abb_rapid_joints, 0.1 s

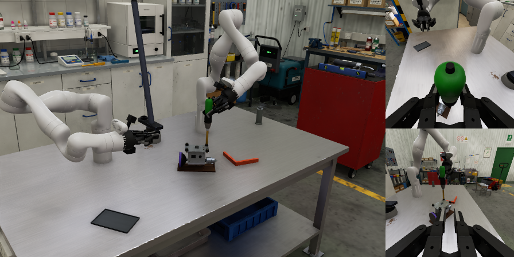R joints -71 74 -66 99 -18 68 115, 449 -300 252, 0 100 -9, 100 0 0, 16. L joints 7 25 3 109 -60 74 -48, 404 45 277, -20 -81 -56, -97 24 0, 34. Camera 1560 -1043 804, -71 61 -36, 64 77 4
T_ROB_R: MoveAbsJ [-71.1,73.8,-66.3,99.1,-18.0,68.2,115.1], vmax, fine, tool0;
T_ROB_R: g_MoveTo 16.0;
T_ROB_L: MoveAbsJ [7.1,25.2,3.0,108.6,-59.6,73.9,-47.6], vmax, fine, tool0;
T_ROB_L: g_MoveTo 34.0;

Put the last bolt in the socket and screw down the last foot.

T_ROB_L: MoveAbsJ [7.2,25.7,2.9,108.6,-59.5,73.9,-47.2], vmax, fine, tool0;
T_ROB_L: g_MoveTo 0.4;
